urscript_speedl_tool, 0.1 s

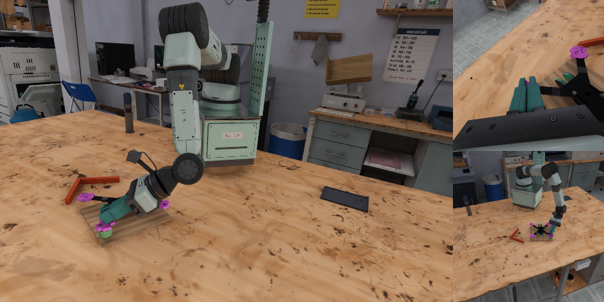R -254 387 521, -83 53 -17, -20 0 98, 6. Camera 1220, 3 37 93, 100 -7 0

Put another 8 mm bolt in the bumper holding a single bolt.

speedl(in_tool([-0.002, -0.010, -0.003, 0.00, 0.00, 0.00]), a=5)
rq_move(255)
